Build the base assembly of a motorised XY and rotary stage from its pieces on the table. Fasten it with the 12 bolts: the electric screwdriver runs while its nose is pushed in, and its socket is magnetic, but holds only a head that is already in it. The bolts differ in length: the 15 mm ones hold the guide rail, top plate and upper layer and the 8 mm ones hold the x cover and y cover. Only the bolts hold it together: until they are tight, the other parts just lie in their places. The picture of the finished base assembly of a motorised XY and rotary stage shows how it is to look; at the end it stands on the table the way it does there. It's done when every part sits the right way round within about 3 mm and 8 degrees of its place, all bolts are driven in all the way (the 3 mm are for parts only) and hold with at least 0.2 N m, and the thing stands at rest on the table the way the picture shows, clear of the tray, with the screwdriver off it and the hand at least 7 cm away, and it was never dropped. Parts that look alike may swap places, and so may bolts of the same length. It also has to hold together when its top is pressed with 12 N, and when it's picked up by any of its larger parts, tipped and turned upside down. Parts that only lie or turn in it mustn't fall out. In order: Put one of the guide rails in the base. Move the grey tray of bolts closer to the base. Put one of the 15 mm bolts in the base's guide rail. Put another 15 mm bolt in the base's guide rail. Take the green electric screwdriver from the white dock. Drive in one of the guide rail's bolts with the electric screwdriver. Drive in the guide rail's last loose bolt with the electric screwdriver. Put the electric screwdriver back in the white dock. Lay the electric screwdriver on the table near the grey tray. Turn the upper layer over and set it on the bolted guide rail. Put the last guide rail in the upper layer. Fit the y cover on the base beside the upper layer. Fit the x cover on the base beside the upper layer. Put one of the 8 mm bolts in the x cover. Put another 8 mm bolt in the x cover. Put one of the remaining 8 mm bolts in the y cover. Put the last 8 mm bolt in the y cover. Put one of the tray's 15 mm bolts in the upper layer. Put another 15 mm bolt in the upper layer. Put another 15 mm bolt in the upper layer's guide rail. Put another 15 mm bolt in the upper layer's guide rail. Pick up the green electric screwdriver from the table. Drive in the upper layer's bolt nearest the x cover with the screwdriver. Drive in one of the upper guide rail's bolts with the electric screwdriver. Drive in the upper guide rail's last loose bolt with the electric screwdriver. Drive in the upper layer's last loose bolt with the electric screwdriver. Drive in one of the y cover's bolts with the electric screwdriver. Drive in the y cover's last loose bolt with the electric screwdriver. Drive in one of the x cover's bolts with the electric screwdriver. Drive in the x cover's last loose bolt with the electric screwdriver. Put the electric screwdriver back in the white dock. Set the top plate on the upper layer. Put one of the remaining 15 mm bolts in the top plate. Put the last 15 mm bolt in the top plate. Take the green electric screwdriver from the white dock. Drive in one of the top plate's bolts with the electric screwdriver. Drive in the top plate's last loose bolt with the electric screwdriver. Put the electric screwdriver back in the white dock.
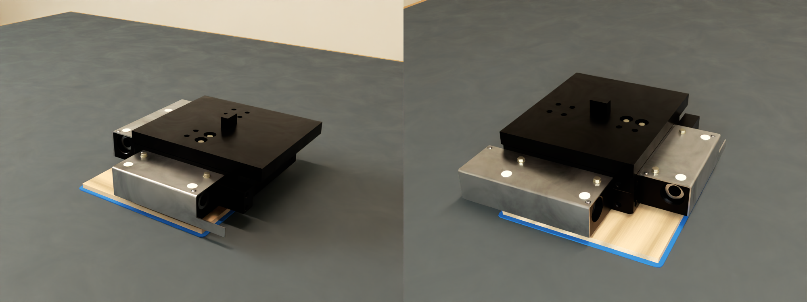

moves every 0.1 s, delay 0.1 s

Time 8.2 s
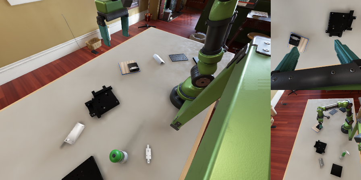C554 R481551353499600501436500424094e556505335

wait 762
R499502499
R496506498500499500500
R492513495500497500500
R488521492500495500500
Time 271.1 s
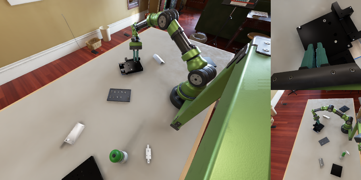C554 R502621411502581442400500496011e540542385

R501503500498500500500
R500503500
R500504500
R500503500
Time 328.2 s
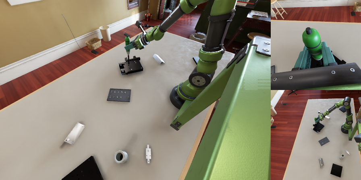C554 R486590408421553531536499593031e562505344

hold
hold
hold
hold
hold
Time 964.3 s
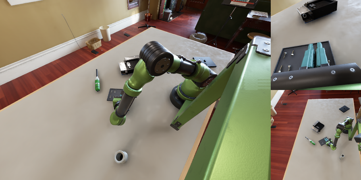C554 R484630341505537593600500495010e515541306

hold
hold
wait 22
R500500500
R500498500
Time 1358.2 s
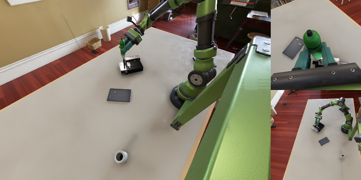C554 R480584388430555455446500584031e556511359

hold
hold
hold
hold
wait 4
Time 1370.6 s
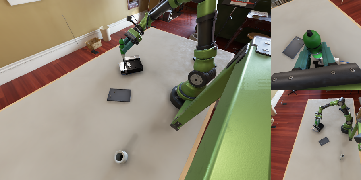C554 R480584388430556456446500584031e556511358

hold
hold
hold
hold
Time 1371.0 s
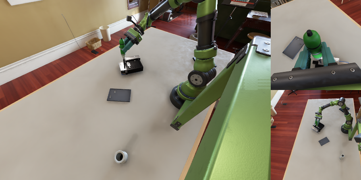C554 R480584388430556456446500584031e556511358

hold
hold
hold
hold
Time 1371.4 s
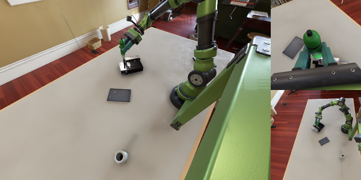C554 R480584388430556456446500584031e556511358

hold
hold
hold
hold
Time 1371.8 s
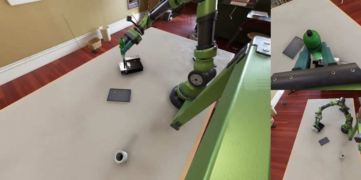C554 R480584388430556456446500584031e556511358

hold
hold
hold
hold
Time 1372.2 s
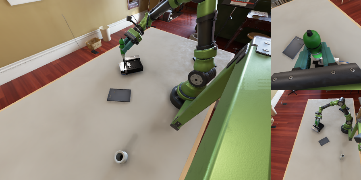C554 R480584388430556456446500584031e556511358

hold
hold
hold
hold
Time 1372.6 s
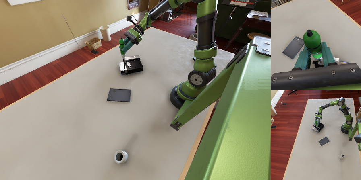C554 R480584388430556456446500584031e556511358

hold
hold
hold
hold
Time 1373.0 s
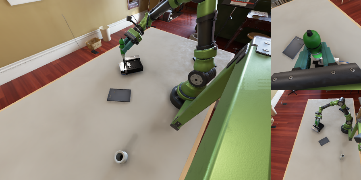C554 R480584388430556456446500584031e556511358

hold
hold
hold
hold
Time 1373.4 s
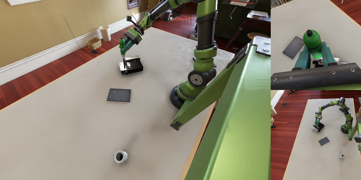C554 R480584388430556456446500584031e556511358

hold
hold
hold
hold
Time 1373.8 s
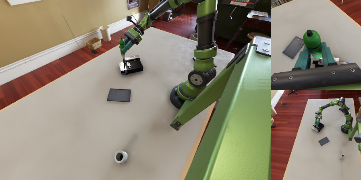C554 R480584388430556456446500584031e556511358

hold
hold
hold
hold
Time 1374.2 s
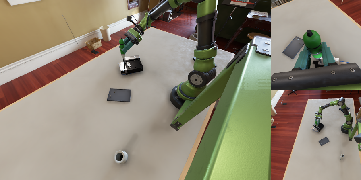C554 R480584388430556456446500584031e556511358

hold
hold
hold
hold
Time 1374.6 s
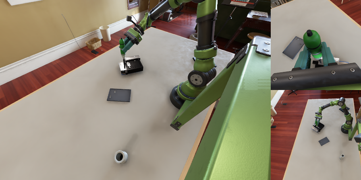C554 R480584388430556456446500584031e556511358

hold
hold
hold
hold
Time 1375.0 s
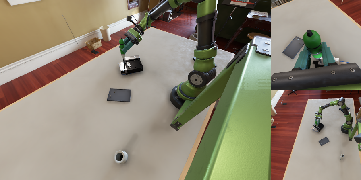C554 R480584388430556456446500584031e556511358

hold
hold
R501502502
hold
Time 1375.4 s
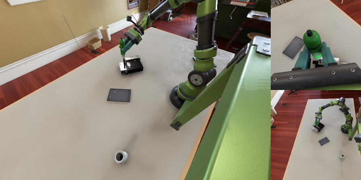C554 R480584388430556456446500584031e556511359

R501502502501500498500
hold
hold
R501502501
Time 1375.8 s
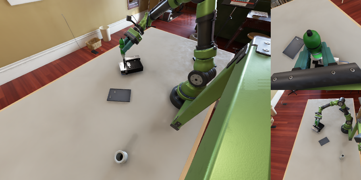C554 R480584389431556455446500584031e556511359

hold
R501502501501500498500
hold
R501502501
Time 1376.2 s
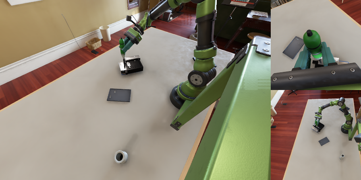C554 R480584389431556455446501584031e556511359

hold
R501503501
R501505501
R501505501
R501506501
hold
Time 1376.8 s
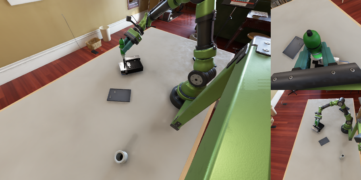C554 R480584389431556455446501584031e556512359

R502506501
R501506501
R501506501
R501506501
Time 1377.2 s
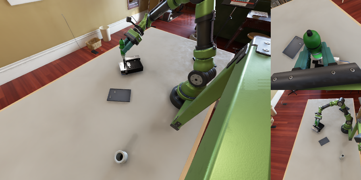C554 R480585389431556455446501584031e556512360

R501507501
R501507501
R501508500
hold
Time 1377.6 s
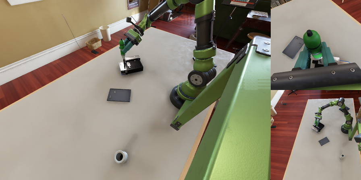C554 R480585389431556455446501584031e555512360

R501508500
hold
hold
R501508500
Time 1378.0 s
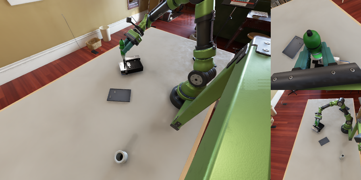C554 R480586389431556455446501584031e555512360

hold
R501508501
hold
R501508500
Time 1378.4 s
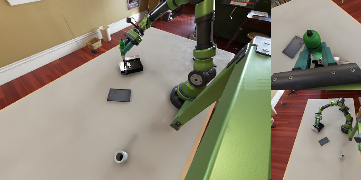C554 R480586389431556455446501584031e555512360

R501508500
hold
hold
hold
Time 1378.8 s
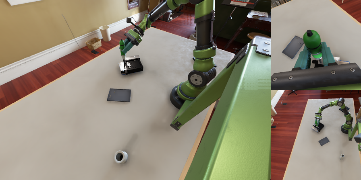C554 R480586389431556455446501584031e555512360

hold
R501508500
hold
hold
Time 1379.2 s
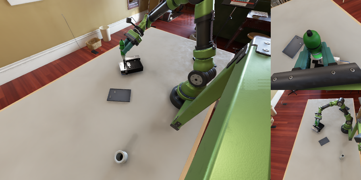C554 R480586389431556454446501584031e555512360

hold
R501507501
hold
hold
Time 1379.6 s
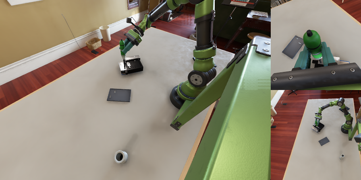C554 R480586389431556455446501584031e555512360

hold
hold
hold
hold
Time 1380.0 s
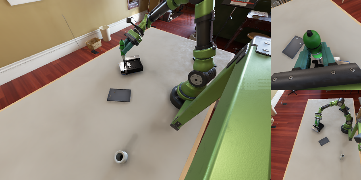C554 R480586389431556455446501584031e555512360

hold
hold
hold
hold
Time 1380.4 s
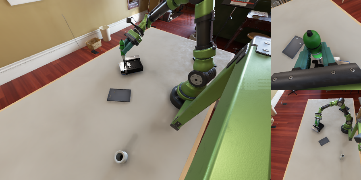C554 R480586389431556455446501584031e555512360

hold
hold
hold
hold
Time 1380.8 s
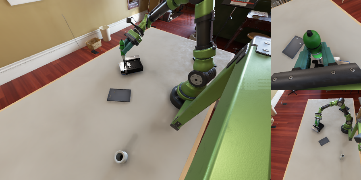C554 R480586389431556455446501584031e555512360

hold
hold
hold
hold
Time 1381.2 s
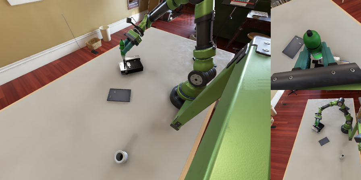C554 R480586389431556455446501584031e555512360

hold
hold
hold
hold
